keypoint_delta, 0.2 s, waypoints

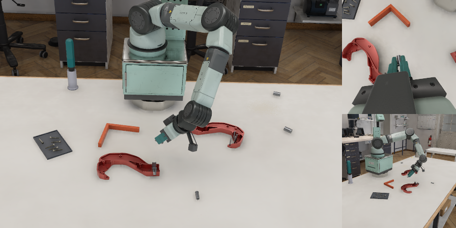R 16 1013 1344, -50 77 40, 62 0 79, 11. Camera 1091, 3 56 83, 100 -5 0

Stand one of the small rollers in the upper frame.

R453472494540529484538529475
